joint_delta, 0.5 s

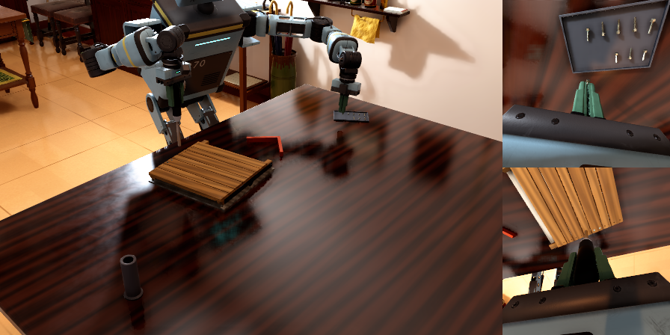R joints 129 60 -77 95 -84 110 26, 511 -379 260, 0 0 -100, 17 -99 0, 29. L joints 116 53 -94 80 -84 76 140, 587 359 57, 4 -15 -99, 91 41 -3, 2. Torso joints 356. Base. Camera 1921 -1150 920, -69 53 -50, 61 79 0

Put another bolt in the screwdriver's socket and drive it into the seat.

R659383379492611471621471 L492536543583586440157501 T484 B500500500
